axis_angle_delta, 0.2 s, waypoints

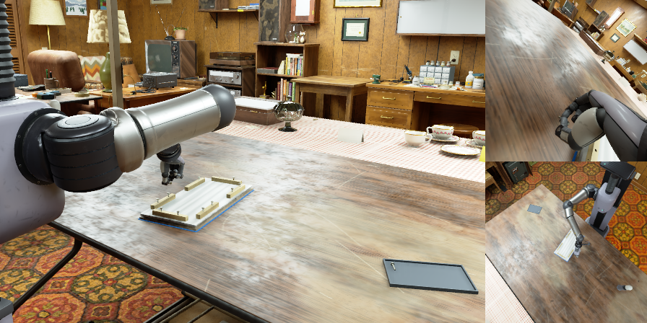R 588 57 16, -3 16 -99, 99 16 0, 0, tips 15 34 90, 16 44 92, 5 36 59, -8 34 53. Base. Camera -432 -660 438, 87 41 -27, 43 -90 1

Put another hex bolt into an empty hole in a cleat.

position: -0.1 0.1 -1.4; rotation: 0.99 0.14 0.01 4.3; gripper: 0.0; thumb: 0.0 0.2 -0.1; index: 0.0 0.0 -0.1; middle: 0.0 0.0 0.0; ring: 0.0 0.0 0.0
